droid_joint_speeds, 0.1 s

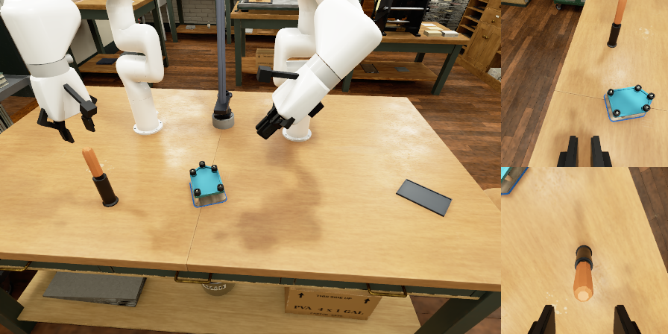R joints -6 -5 11 114 1 71 -59, 512 -292 1040, 0 0 -100, 89 -45 0, 52. L joints -7 -4 6 114 46 69 -97, 546 197 1091, 13 -66 -74, -98 -19 0, 11. Camera 1093 190 1427, -76 -4 -64, -7 100 1

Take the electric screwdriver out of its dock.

[0.00, 0.00, 0.00, 0.00, 0.00, 0.00, 0.00, 0.41, -0.05, 0.11, -0.04, -0.38, -0.35, 0.10, 0.33, 0.87]
